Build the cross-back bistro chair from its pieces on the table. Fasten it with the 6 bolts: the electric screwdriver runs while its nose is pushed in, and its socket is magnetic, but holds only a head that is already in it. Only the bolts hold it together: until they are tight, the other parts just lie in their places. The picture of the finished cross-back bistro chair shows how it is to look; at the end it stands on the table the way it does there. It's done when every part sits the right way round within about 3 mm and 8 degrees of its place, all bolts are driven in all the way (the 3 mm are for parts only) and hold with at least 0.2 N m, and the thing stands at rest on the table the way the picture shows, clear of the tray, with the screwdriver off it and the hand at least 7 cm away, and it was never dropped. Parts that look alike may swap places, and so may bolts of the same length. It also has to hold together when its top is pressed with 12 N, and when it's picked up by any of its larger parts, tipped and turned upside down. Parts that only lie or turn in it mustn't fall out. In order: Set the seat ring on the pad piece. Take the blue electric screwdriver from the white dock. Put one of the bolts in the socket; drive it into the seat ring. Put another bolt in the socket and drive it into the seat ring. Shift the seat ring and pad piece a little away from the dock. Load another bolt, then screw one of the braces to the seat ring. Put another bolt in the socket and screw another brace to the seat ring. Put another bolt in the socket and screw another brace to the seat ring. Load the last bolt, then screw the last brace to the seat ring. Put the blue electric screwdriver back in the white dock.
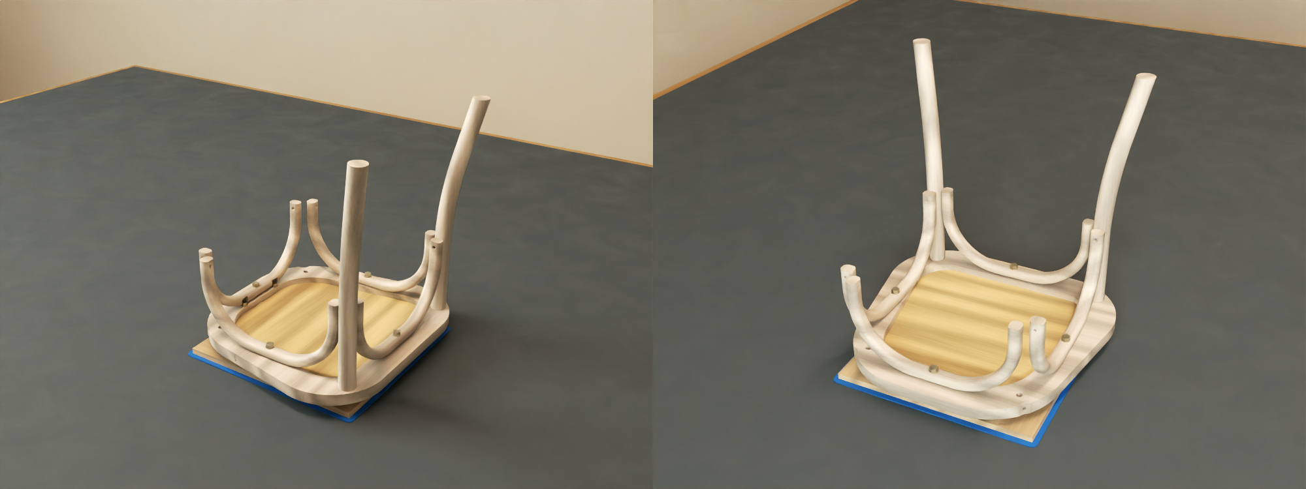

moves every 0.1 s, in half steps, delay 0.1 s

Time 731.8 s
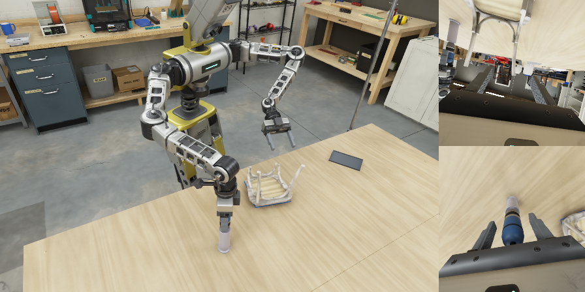C537 R508687402501600499503501600070e450624445 L570677486522541412597499524080e592616586

R501444504
R501424504
R501416504
R501424502
R499446498
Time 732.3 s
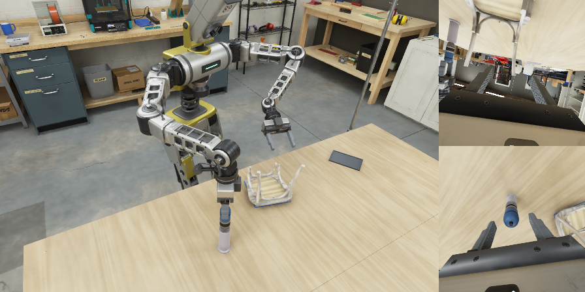C537 R508671402501600499503501600070e449618445 L570677486522541412597499524080e592617586

R499468498
R499486498
hold
R500500500
hold
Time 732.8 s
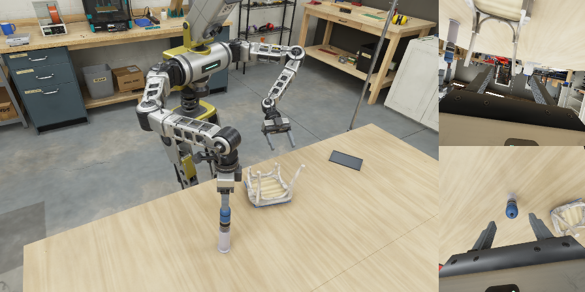C537 R508663402501600499503501600070e449615445 L570677486522541412597499524080e592617586

hold
hold
hold
hold
hold
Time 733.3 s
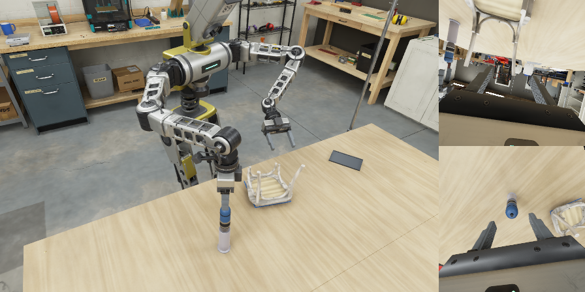C537 R508663402501600499503501600070e449615445 L570677486522541412597499524080e592616586

hold
hold
hold
hold
hold
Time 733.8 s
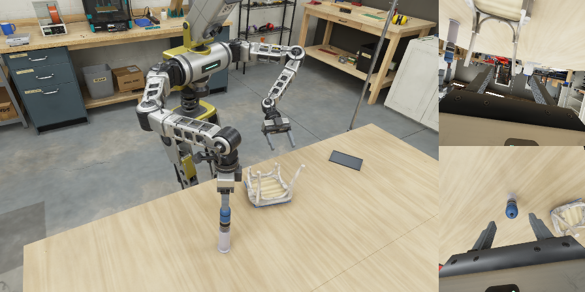C537 R508663402501600499503501600070e449615445 L570677486522541412597499524080e592616586

done
